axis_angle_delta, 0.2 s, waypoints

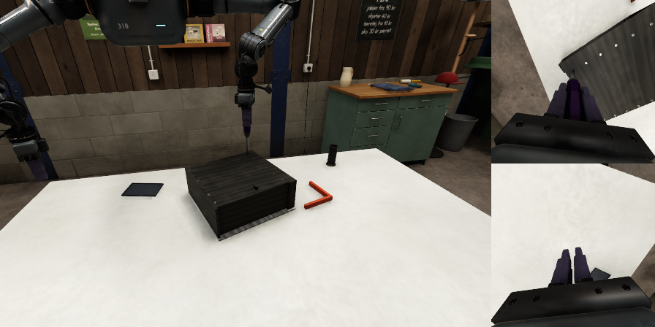R 393 -370 209, 0 0 -100, -94 -34 0, 11. L 294 345 275, 0 0 -100, 87 -49 0, 27. Base. Camera 1208 74 581, -85 24 -46, 28 96 -2

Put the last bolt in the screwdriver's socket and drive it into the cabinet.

right position: 0.0 0.0 0.0
left position: 0.0 0.0 -0.3; rotation: 0.42 -0.91 -0.01 0.3; gripper: 0.0
